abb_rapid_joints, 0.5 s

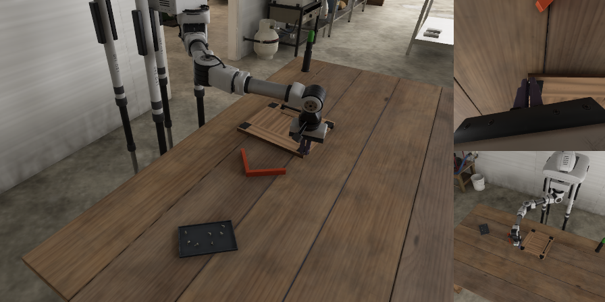R joints 50 87 -91 61 -81 88 89, 851 -174 34, -4 19 -98, -98 -20 0, 5. Torso joints 564. Base. Camera 1105 -1034 672, -45 66 -60, 83 56 0
MoveAbsJ [49.6,87.4,-91.0,60.7,-80.7,87.9,89.3], vmax, fine, tool0;
g_MoveTo 4.8;
Set_torso [564.4];
Set_base [0.0,0.0,0.0];

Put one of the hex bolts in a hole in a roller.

MoveAbsJ [47.2,87.3,-91.4,56.9,-80.8,90.1,75.3], vmax, fine, tool0;
g_MoveTo 4.6;
Set_base [0.1,-0.2,0.0];
